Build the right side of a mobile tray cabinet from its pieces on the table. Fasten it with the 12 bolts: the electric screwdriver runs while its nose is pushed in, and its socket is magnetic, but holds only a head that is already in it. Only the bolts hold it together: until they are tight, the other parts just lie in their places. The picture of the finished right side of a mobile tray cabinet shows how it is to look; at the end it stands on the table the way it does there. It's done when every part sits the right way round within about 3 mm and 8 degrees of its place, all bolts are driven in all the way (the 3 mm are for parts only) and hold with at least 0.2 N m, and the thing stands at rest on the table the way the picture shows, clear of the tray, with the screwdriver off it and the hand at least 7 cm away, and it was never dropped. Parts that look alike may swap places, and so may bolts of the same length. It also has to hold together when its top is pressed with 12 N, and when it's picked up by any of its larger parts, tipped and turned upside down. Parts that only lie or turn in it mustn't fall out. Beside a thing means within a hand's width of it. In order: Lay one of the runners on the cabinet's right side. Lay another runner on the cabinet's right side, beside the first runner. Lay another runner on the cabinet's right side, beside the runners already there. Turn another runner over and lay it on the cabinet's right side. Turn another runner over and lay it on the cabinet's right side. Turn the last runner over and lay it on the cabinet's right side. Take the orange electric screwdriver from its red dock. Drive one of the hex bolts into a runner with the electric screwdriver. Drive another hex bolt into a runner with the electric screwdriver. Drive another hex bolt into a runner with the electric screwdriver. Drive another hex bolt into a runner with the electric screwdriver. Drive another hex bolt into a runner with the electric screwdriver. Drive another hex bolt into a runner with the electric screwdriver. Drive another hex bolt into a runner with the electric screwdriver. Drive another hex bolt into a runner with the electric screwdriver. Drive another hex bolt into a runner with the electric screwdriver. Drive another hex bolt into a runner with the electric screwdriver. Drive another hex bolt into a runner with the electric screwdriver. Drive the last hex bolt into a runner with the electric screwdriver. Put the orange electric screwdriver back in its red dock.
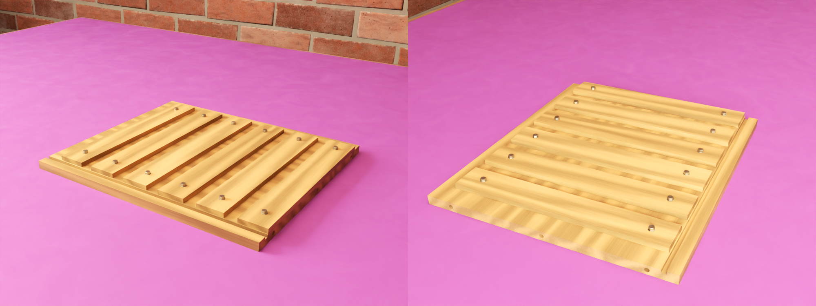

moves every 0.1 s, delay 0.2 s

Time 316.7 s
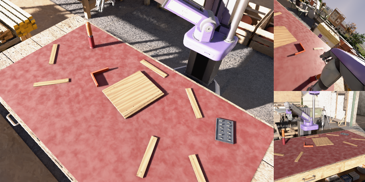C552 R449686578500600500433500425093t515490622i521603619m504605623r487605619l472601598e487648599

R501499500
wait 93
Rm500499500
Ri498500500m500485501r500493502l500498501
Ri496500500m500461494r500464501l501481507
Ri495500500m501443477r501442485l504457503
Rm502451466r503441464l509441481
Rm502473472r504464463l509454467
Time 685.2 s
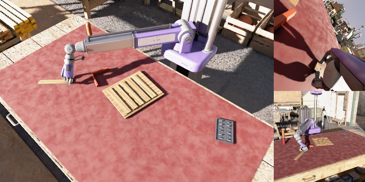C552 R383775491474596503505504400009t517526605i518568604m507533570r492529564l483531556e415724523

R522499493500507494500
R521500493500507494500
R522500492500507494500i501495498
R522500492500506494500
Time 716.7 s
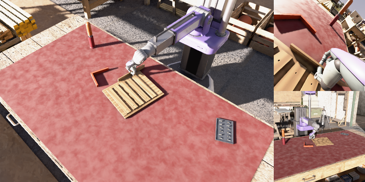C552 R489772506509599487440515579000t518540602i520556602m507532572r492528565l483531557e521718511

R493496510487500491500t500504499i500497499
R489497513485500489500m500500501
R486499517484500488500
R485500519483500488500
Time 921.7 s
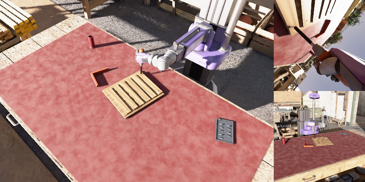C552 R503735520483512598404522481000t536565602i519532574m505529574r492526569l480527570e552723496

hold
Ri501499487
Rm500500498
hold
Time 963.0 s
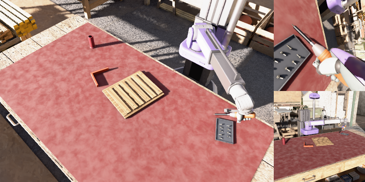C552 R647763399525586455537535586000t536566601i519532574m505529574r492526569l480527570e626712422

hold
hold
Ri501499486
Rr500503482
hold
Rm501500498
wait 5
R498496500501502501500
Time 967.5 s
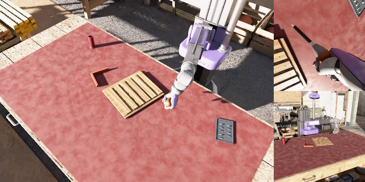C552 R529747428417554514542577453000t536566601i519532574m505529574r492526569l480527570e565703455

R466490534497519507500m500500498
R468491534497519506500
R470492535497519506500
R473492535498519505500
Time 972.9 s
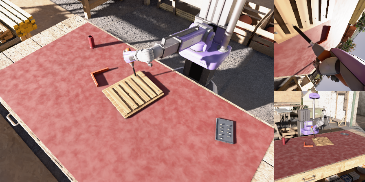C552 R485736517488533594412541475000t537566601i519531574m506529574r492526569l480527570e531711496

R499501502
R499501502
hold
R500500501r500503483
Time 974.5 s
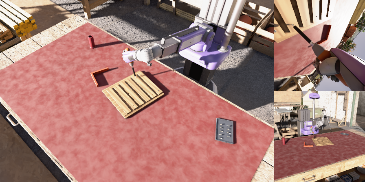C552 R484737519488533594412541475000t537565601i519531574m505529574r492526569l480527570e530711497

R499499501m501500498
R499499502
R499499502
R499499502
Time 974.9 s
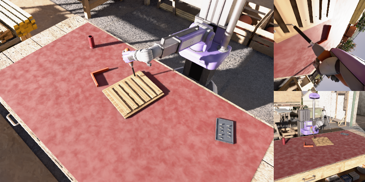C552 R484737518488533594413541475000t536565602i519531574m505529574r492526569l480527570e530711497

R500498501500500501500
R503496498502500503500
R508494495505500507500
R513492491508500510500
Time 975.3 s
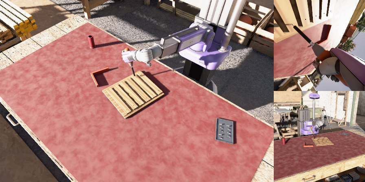C552 R484737518488531594412540475000t536565602i519531574m506529574r492526569l480527570e530712496

R515492489509500512500
R516495487510500512500r499503482
R515499489509500511500
R512501491506500508500t498506497
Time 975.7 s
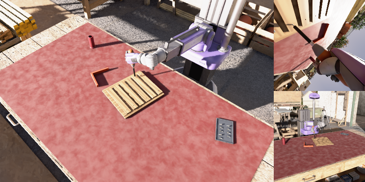C552 R489734514484518597407529479000t536565602i519531574m506529574r492526569l480527570e538717491

R508500495504500505500
hold
R501501499i501500486
R499501499
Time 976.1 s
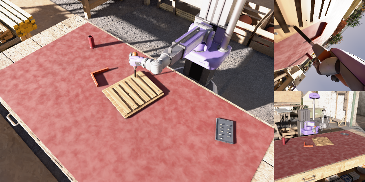C552 R493734511482510598405523480000t536565602i519531574m506529574r491526569l480527570e542722488

hold
R499500499t498506496m499500498
R499499500r500503483
R501499502
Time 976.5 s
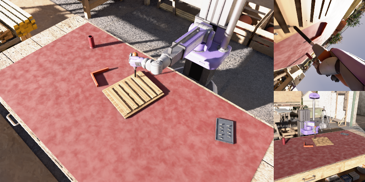C552 R493734511482510598405523481000t536565602i519531574m505529574r491526569l480527570e542722487

R502500503
R502500503
R501499501m501500499
R500499499
R500499498
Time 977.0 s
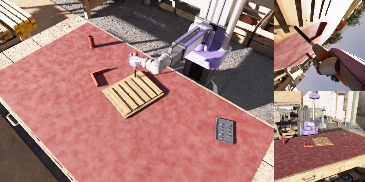C552 R493734512483511598405523481000t537565602i519532573m505529574r492526569l480527570e543722488

R500499498
R500499500
R498499502
R498499503i501499486r500503483
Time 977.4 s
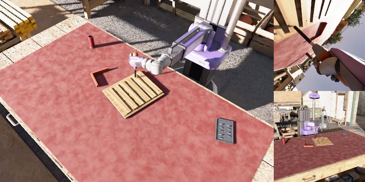C552 R493734511483510598405523481000t537565602i519532574m506529574r492526569l480527570e543722487

Rm500500498
hold
R501499501
hold
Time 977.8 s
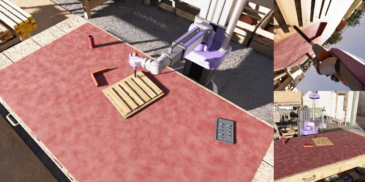C552 R493734511482510598405523481000t537565602i519531573m506529574r492526569l480527570e542722488

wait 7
Rt497506496
R500501501
R500502501
hold
R500502502t498506497
R500502502
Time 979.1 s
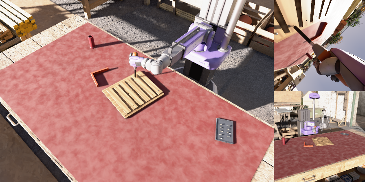C552 R493734511483510598405523481000t536566601i519531573m506529574r492526569l480527570e542722488

R500503502
hold
R500501501
hold
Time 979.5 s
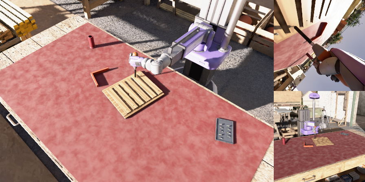C552 R493735512483511598405523480000t536565602i519531573m506529574r492526569l480527570e542722488

Rm499500498
R500502501
hold
hold
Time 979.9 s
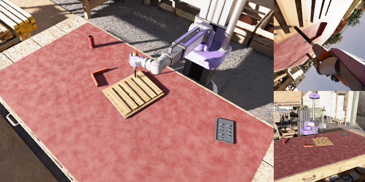C552 R493735512483511598405523480000t536565602i519532573m505529574r492526569l480527570e542722488

hold
Rm501500498
hold
hold
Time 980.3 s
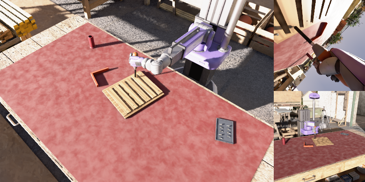C552 R493735512483511598405523480000t536565602i519532573m505529574r492526569l480527570e542723488

hold
hold
hold
hold
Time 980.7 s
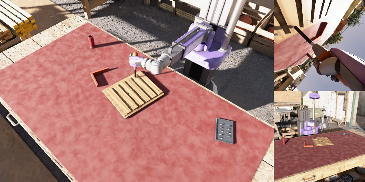C552 R493735512483511598405523480000t536565602i519532573m506529574r492526569l480527570e542723488

hold
hold
hold
R499502501
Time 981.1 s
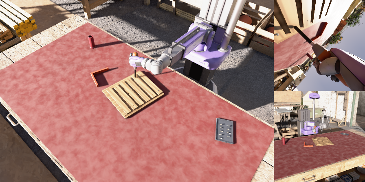C552 R493735512483511598405523480000t536565602i519532573m506529574r492526569l480527570e542723488

Rr500503482
R500502501
hold
hold
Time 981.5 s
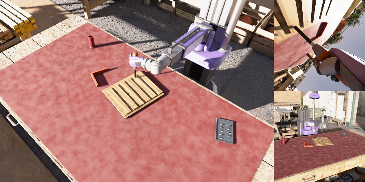C552 R493735512483511598405523480000t536565602i519531573m506529574r492526569l480527570e542723488

hold
hold
R500502501t498506497
hold
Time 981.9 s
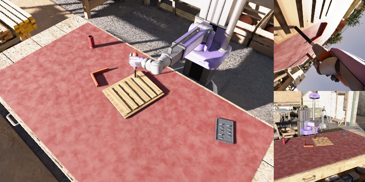C552 R493735512483511598405523480000t536565602i519532573m506529574r492526569l480527570e542723488

hold
hold
hold
Rm500499499
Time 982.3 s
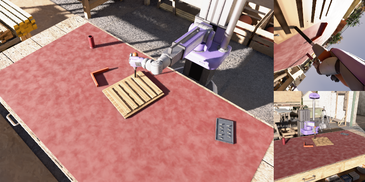C552 R493736512483511598405523480000t537565602i519532573m506529574r492526569l480527570e542723488

hold
R499502500
Rt497506496
Rm500500498
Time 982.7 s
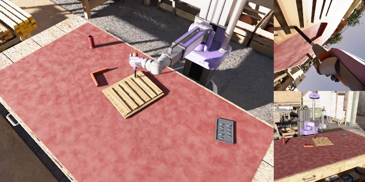C552 R493736512483511598405523480000t537565602i519531573m506528574r492526569l480527570e542723488

R500501501
hold
hold
R500502501
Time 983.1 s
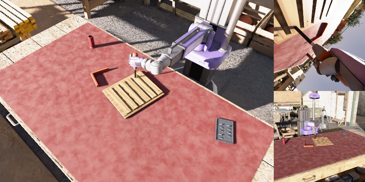C552 R493736512483511598405523480000t536565602i519531573m506528574r492526569l480527570e542723488

hold
hold
hold
Rm500500498
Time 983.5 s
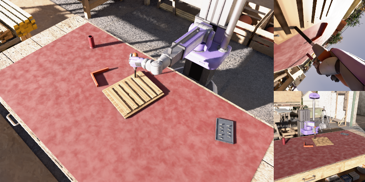C552 R493736512482511598405523480000t536565602i519531573m506529574r492526569l480527570e542723488

hold
hold
hold
hold
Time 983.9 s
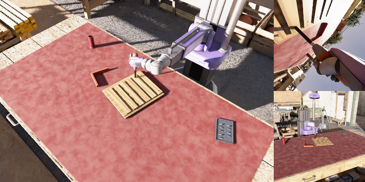C552 R493736512482511598405523480000t536565602i519532574m505529574r492526569l480527570e542723488

hold
Rm500501499
Rt498506497
hold
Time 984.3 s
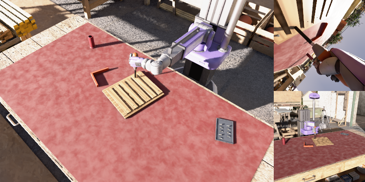C552 R493736512483511598405523480000t536565602i519532574m505529574r492526569l480527570e542723488

hold
Rm500500498
Rt498506496
hold
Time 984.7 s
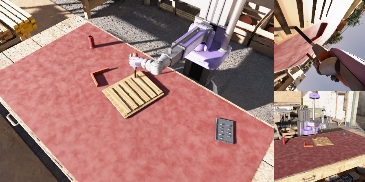C552 R493736512483511598405523480000t536565602i519532574m505529574r492526569l480527570e542723488

hold
hold
hold
hold
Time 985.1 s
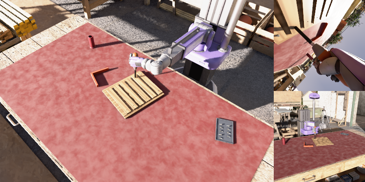C552 R493736512483511598405523480000t536565602i519532574m505529574r492526569l480527570e542723488

Rm500499498
hold
hold
hold
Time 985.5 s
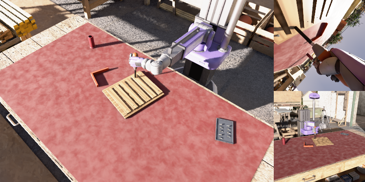C552 R493736512483511598405523480000t536565602i519532574m505529574r492526569l480527570e542723488

hold
hold
hold
hold
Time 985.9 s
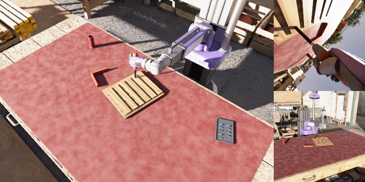C552 R493736512483511598405523480000t536565602i519532574m505529574r492526569l480527570e542723488

hold
hold
hold
Rm500500499
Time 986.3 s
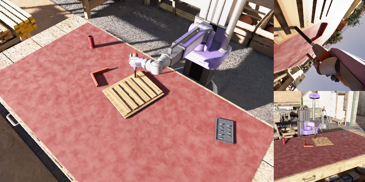C552 R493736512483511598405523480000t536565602i519532574m505529574r492526569l480527570e542723488

hold
hold
Ri501498486
hold
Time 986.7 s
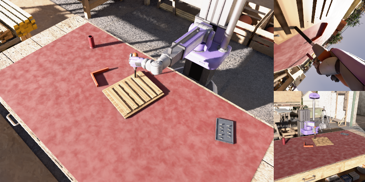C552 R493736512483511598405523480000t536565602i519532574m505529574r492526569l480527570e542723488

hold
hold
hold
hold
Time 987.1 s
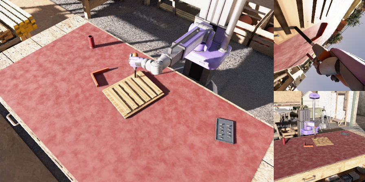C552 R493736512483511598405523480000t536565602i519531574m505529574r492526569l480527570e542723488

Rm500501498
hold
hold
hold
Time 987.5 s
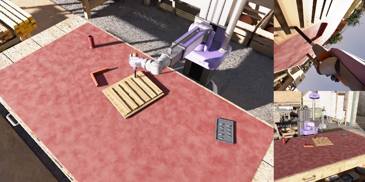C552 R493736512483511598405523480000t536565602i519531574m505529574r492526569l480527570e542723488

hold
Rr500503483
Ri500499486m500500498l504500482
hold
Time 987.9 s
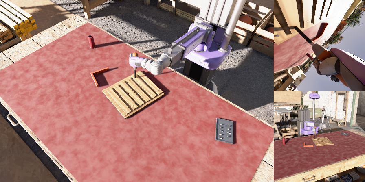C552 R493736512483511598405523480000t536565602i519531574m505529574r492526569l480527570e542723488

R499501501
R498500503499500498500i501499486m501499498
R496500506497500496500l503500482
R491502511493500492500
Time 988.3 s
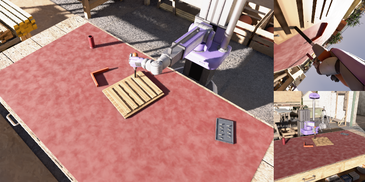C552 R493736512483512598405523480000t536565602i519531574m505529574r492526569l480527570e542723488

R487505515490500488500
R484508517487500486500
R484509517487500486500
R486511517487499487500m500500499
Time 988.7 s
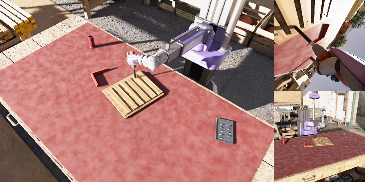C552 R489738516485524596408532478000t536565602i519531574m506529574r492526569l480527570e538718492

R488510515488499488500
R491507512491499490500m499500499
R494502508494499493500
R497496506496499496500
